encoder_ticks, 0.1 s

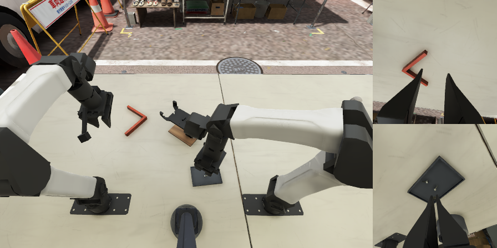R joints 61 -5 119 65 78 -88, 184 -88 74, -18 11 -98, -52 -86 -1, 6. L joints -1 -13 107 72 89 -1, 288 304 159, 25 -1 -97, 0 100 -1, 40. Camera -85 0 639, 62 0 -78, 0 -100 0
2746,1986,3406,2791,2933,1051,6,2033,1900,3262,2865,3064,2035,40

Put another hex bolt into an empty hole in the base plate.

2762,2020,3290,2879,3017,1051,0,2033,1900,3262,2865,3064,2035,40
